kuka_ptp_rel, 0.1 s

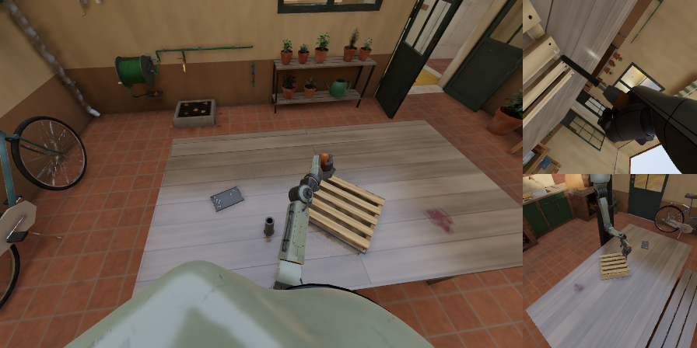R joints -36 12 93 -56 -30 -37, 708 286 216, 90 -43 -2, 43 90 -4, 0, tips 44 76 123, 27 49 77, 7 48 77, -13 45 71. Torso joints 629. Base. Head 50 50. Camera 80 59 845, 41 49 -77, 76 -64 0

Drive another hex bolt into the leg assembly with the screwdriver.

PTP_REL {A1 -0.12, A2 0.09, A3 -0.12, A4 -0.19, A5 -0.08, A6 0.18}
